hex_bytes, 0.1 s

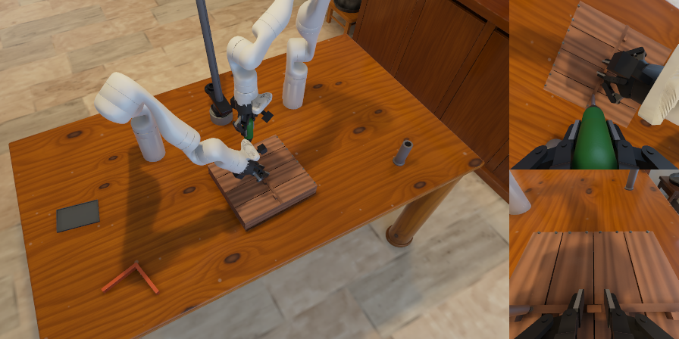R 33 1117 787, 55 77 32, 50 0 -87, 28. L -20 964 862, 2 100 0, -55 1 -84, 37. Camera 1966, 0 82 58, 100 -1 0

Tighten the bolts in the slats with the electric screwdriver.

7FC80A7FA800800800AC880B7FD80E800800800FFF
